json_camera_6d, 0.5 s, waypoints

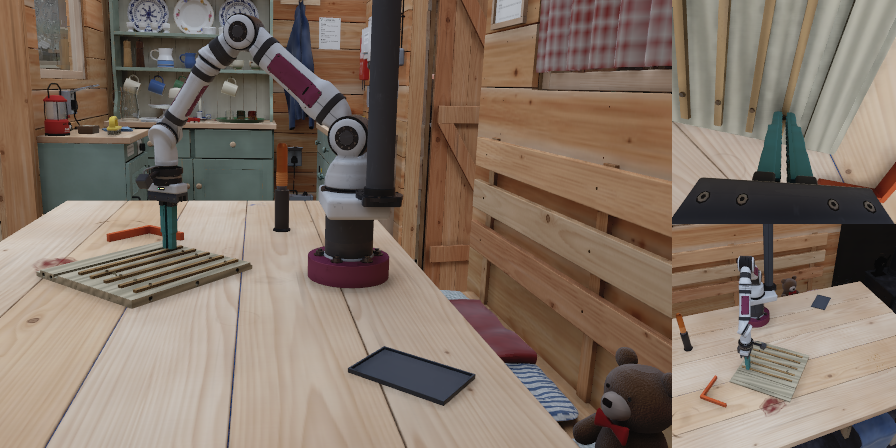R -375 43 1384, -2 98 22, -90 -12 42, 5. Camera 1149, 2 -98 -22
{"arm": {"position": [-0.375, 0.043, 1.384], "rotation": [-0.436, 0.187, -0.880, -0.900, -0.116, 0.421], "gripper": 0.005}}

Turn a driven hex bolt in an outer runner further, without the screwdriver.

{"arm": {"position": [-0.375, 0.048, 1.386], "rotation": [-0.298, 0.206, -0.932, -0.954, -0.086, 0.286], "gripper": 0.000}}
